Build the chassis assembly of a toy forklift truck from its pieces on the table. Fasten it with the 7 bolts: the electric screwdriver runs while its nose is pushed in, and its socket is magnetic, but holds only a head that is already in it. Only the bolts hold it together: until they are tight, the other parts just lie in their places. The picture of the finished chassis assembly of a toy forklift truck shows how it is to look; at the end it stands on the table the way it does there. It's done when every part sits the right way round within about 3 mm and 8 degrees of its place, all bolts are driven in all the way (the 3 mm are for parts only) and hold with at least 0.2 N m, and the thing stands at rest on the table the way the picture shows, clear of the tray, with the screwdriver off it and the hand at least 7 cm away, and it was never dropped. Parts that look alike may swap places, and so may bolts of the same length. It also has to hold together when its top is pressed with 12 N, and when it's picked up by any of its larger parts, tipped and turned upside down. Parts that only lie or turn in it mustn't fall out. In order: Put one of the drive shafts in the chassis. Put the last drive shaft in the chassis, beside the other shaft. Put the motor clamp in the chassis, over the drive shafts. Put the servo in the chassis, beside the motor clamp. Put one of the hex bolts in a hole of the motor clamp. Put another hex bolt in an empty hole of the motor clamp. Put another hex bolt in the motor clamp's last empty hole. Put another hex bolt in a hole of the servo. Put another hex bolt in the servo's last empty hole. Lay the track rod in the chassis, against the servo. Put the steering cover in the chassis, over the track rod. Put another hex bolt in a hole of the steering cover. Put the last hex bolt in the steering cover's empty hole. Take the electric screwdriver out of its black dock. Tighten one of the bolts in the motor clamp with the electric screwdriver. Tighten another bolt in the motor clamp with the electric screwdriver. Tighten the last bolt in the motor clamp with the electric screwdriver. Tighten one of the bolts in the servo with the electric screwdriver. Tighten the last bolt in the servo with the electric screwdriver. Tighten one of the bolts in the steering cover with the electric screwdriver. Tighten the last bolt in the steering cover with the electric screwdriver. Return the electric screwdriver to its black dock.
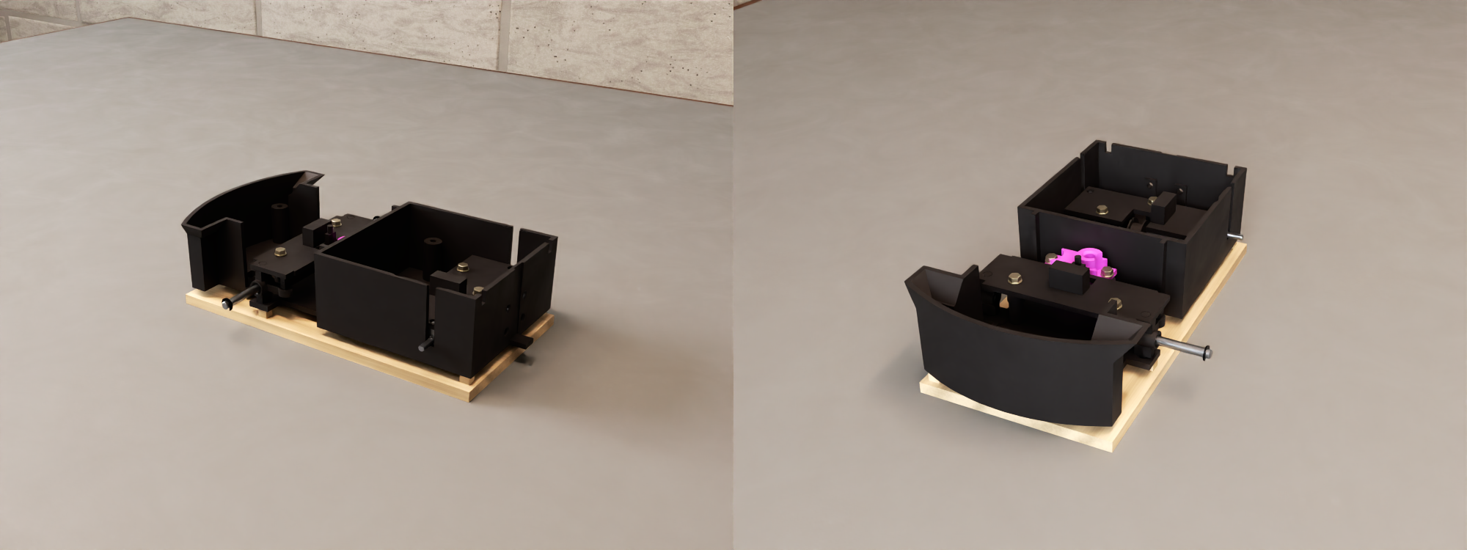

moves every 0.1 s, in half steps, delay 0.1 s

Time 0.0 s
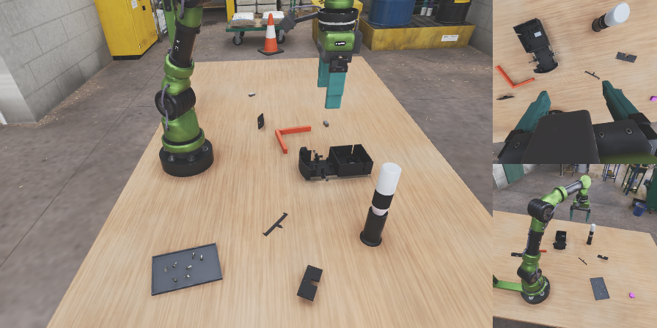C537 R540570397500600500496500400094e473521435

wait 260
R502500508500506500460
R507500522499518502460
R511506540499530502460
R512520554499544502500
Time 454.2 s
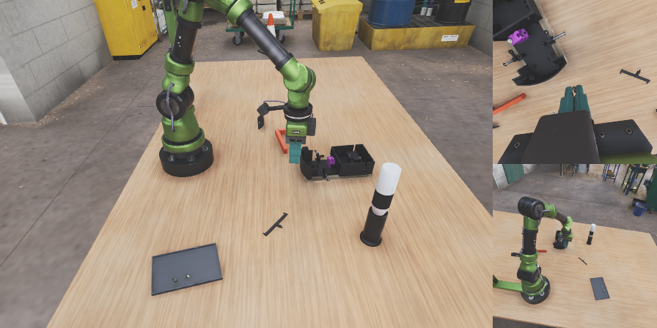C537 R529625421500600500497500400006e472520444

R508502604500428500500
R499504604500428500500
R495508602502430501500
R489512601502430501500
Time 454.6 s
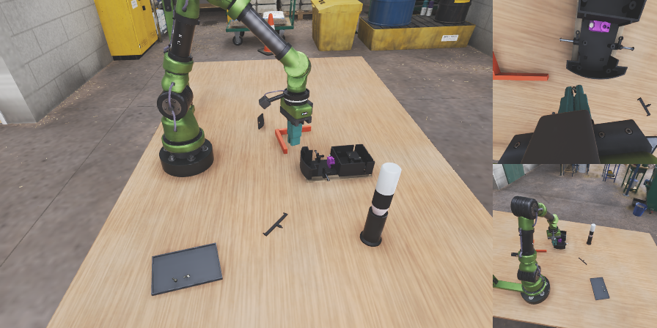C537 R529626441500600500543500410006e470519448

R484520598503428499500
R478526597501428498500
R476534592500434500500
R478540579500442500500
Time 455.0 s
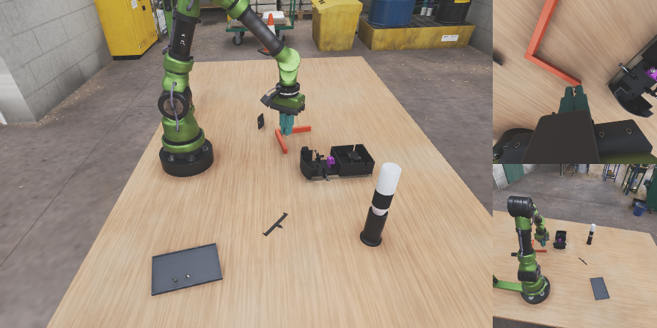C537 R525632464500600500586500448006e471519453

R485542558502456501500
R491536529502478501500
R497526510500492500500
R500512500
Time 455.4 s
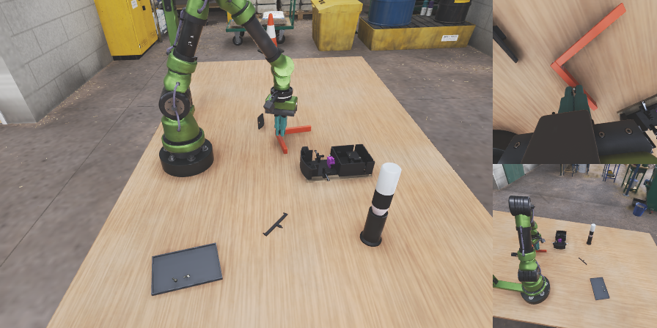C537 R523639472499600500595500468006e477522455

hold
hold
hold
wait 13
R498504499
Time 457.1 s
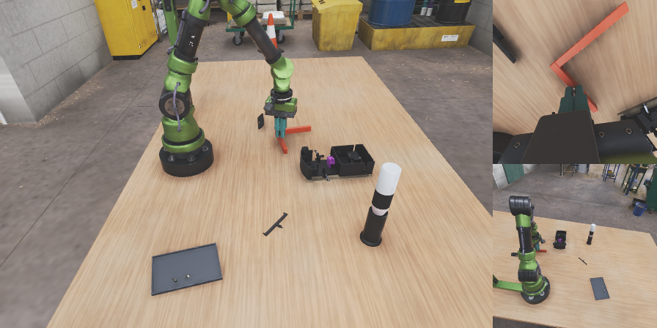C537 R523639472500600500595500468006e477522455

R496508498
R496508500
R499506502500500500516
hold
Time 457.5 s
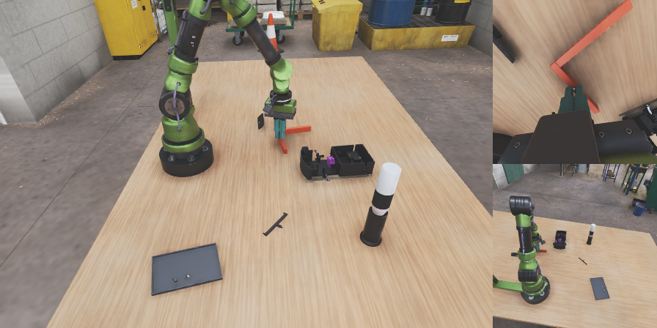C537 R522641472500600500595500468006e478522455

hold
hold
hold
hold
hold
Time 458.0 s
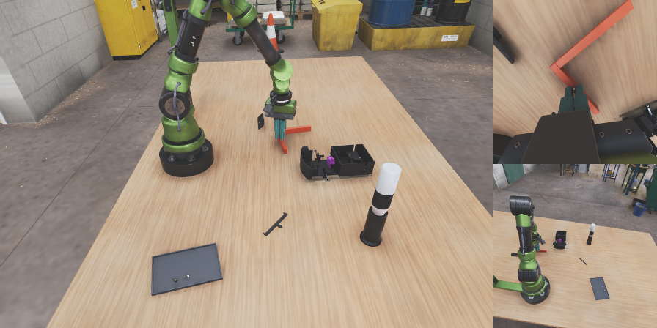C537 R522641472500600500595500468020e478522455

hold
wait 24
R500500500495500502500
R498496499478496507500
R497494501461494513500
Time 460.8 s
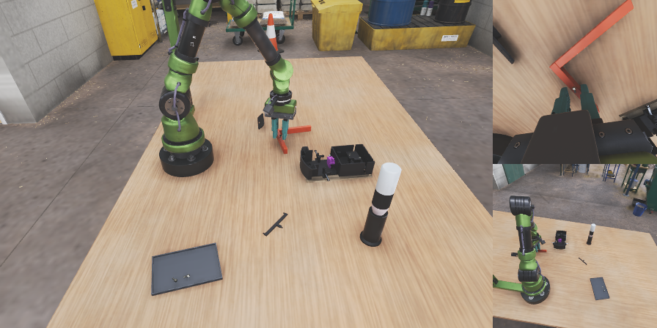C537 R522641472499600496595500468022e479523458

R500492500448498517500
R502492501440500518500
R501492503433500519500
R502494505430500521500
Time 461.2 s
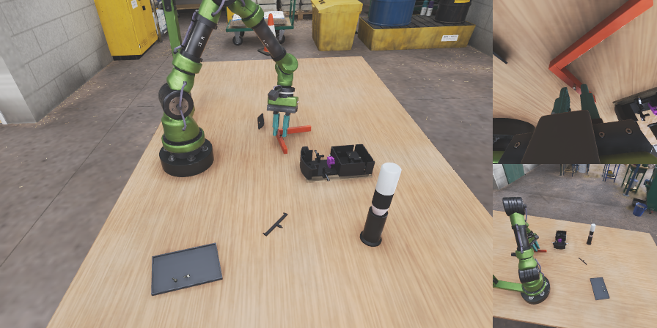C537 R522639472488593464595501470022e484528468

R502494505429500523500
R502494505429500523500e533602604
R502496505432500521500
R501498507440500520500
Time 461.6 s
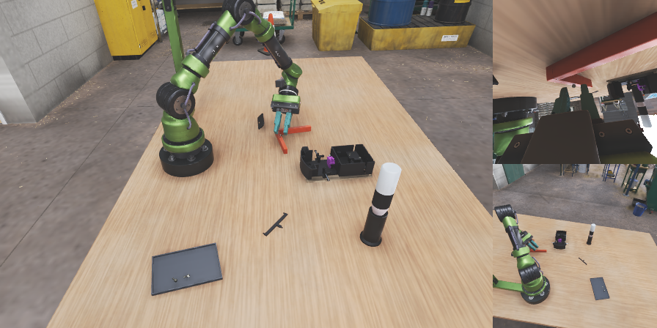C537 R523638473476559423595500470022e493546489

R501500507449500518500
R497500505462500511500
R496502498481500506500
R498502495
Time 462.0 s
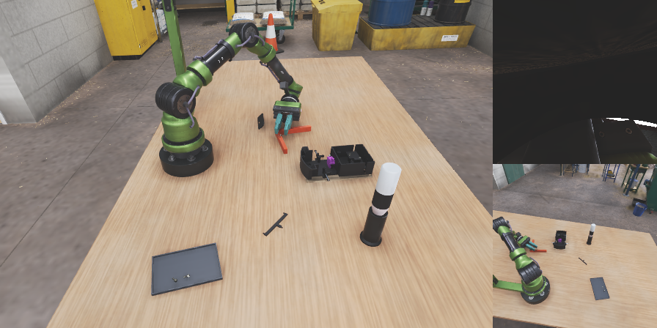C537 R523638475471522407595499470022e495566504

R498502495
R500502496
hold
R501500498
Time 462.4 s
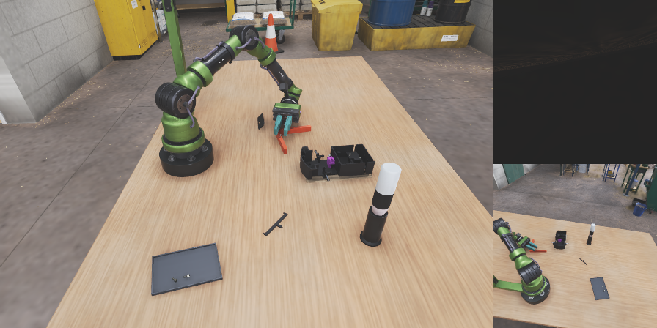C537 R523638474471521407595500470022e495566504

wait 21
R501500498
hold
hold
hold
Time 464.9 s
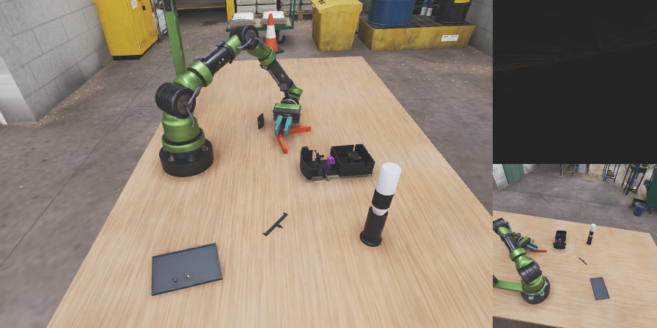C537 R523638474471522407595500470022e495566504

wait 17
R498500499499500502478
hold
hold
hold
hold
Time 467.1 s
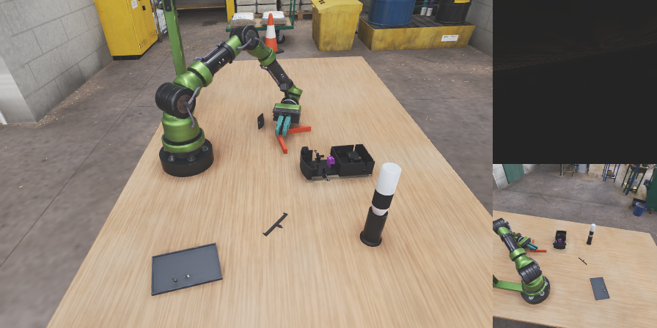C537 R523638474471521407595501470007e495566504

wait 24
R500498500
R500494500
R500488500501500498500
R501480498502500496500
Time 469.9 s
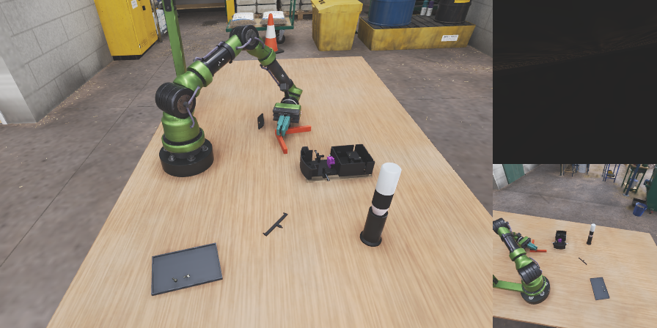C537 R523637474471521407595500470006e495565503

R506474489506502492500
R519470469519506481500
R532470449532510470500
R542474434541514461500
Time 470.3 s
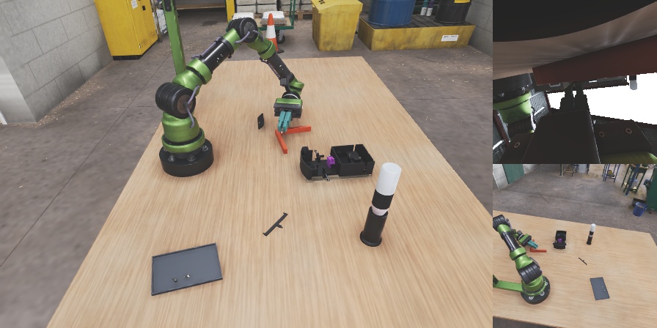C537 R525632471471529409595496468006e495558499

R548480428548516457500
R550486427550520457500
R549490429551522459500
R549490433550526461500
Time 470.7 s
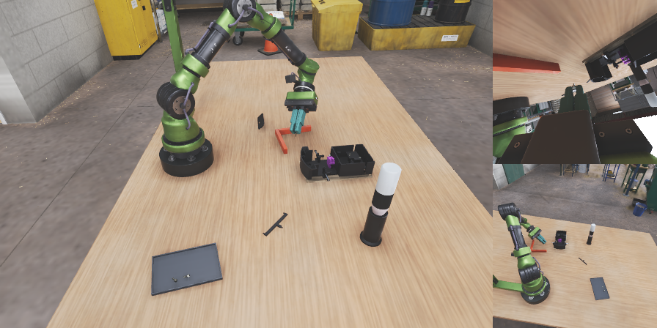C537 R534628456475566429586481453006e493538479

R547490437551528464500
R547494437554530467500
R547496437554530470500
R547498434554532472500
